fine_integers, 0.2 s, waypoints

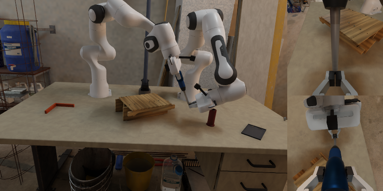R 506 167 292, 7 41 -91, 97 -25 -4, 36. L 520 248 131, -16 -89 -44, -99 17 0, 1. Camera 1473 -35 515, -94 2 -33, 0 100 5
50626,16669,29225,-22361,-17137,-4517,3619,52030,24755,13104,13768,-16384,8596,108

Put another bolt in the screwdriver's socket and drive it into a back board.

50707,16932,28606,-22343,-17180,-4507,2689,52035,24760,13437,14300,-16981,8093,0
